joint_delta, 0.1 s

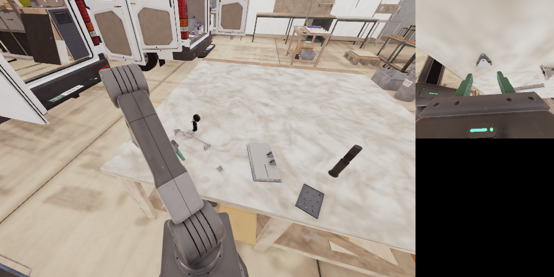R joints -28 57 89 -19 69 163, 466 69 55, -33 -52 -78, 85 -53 0, 56. Torso joints 449. Base. Camera -86 -10 736, 73 -10 -68, -13 -99 0

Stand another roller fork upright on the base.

R499502500500498502500 B500500500
